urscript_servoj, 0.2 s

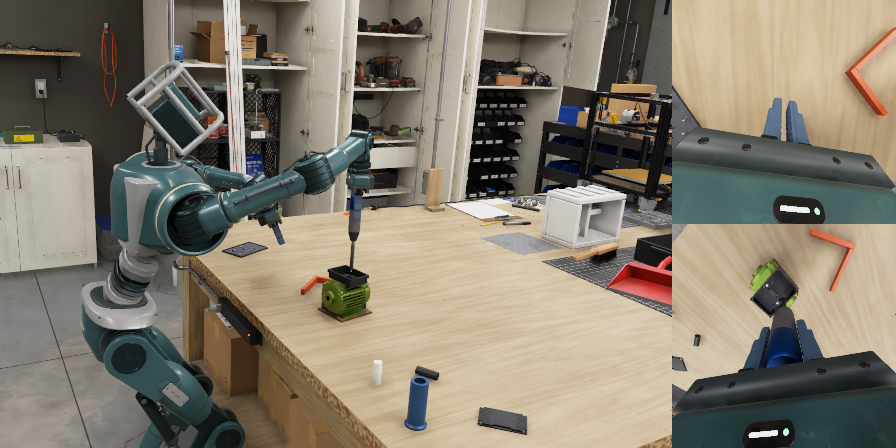R joints 117 25 -105 68 -66 96 -119, 547 -161 298, 0 0 -100, 34 94 1, 35. L joints 80 57 -85 114 -113 72 47, 492 221 105, 38 -9 -92, -22 -97 0, 8. Torso joints 322. Base. Camera -424 -1723 795, 48 83 -28, 87 -49 6
servoj([2.0408, 0.4385, -1.8312, 1.1859, -1.1580, 1.6818, -2.0835]) # right
rq_move(174) # right
servoj([1.3892, 0.9984, -1.4862, 1.9929, -1.9764, 1.2633, 0.8169]) # left
rq_move(236) # left
set_torso([0.322])
set_base([0.000, 0.000, 0.0000])

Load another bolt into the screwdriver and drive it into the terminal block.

servoj([2.0311, 0.4450, -1.8326, 1.2035, -1.1635, 1.6689, -2.0726]) # right
rq_move(255) # right
servoj([1.3927, 1.0169, -1.4696, 1.9014, -1.8694, 1.4190, 0.9895]) # left
rq_move(234) # left
